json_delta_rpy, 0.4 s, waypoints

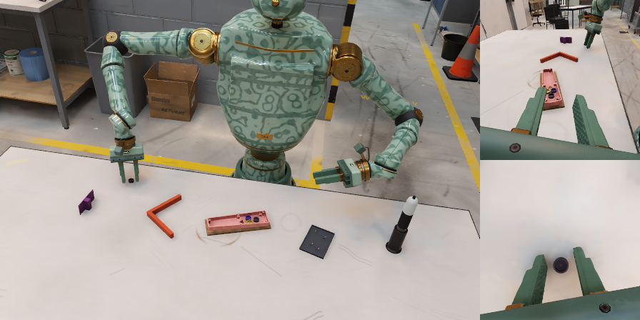R 362 -444 782, 27 12 -96, 38 -92 0, 35. L 391 192 924, 20 -95 -23, -95 -14 -28, 35. Base. Camera 1409 75 1739, -79 -10 -61, -16 99 5

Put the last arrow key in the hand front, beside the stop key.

{"right": {"position": {"x": -0.1, "y": 0.4, "z": -2.2}, "rotation": {"roll": -0.1, "pitch": 0.0, "yaw": 0.0}}, "left": {"position": {"x": 0.0, "y": 0.2, "z": 0.2}}, "base": {"forward": 0.0, "left": 0.1, "turn_left": 0.0}}
